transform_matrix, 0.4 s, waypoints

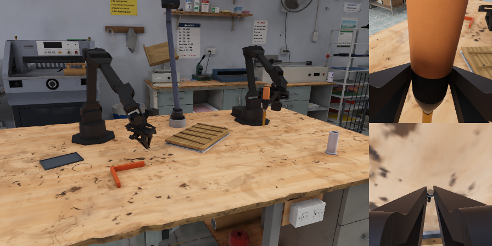R 349 -255 797, -19 33 -92, -85 -52 -1, 6. L 368 324 957, 47 -82 -31, -87 -50 -1, 30. Camera 1417 -471 1230, -90 33 -29, 34 94 1
right matrix: 0.487 -0.852 -0.190 0.349 -0.786 -0.523 0.330 -0.255 -0.381 -0.011 -0.924 0.797; gripper: 0.006
left matrix: 0.145 -0.869 0.474 0.368 -0.275 -0.495 -0.824 0.324 0.950 -0.011 -0.311 0.957; gripper: 0.030

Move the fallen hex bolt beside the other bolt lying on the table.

right matrix: 0.466 -0.861 -0.205 0.348 -0.787 -0.509 0.349 -0.255 -0.405 -0.001 -0.915 0.780; gripper: 0.000
left matrix: 0.146 -0.869 0.473 0.368 -0.275 -0.495 -0.824 0.324 0.950 -0.010 -0.311 0.957; gripper: 0.020
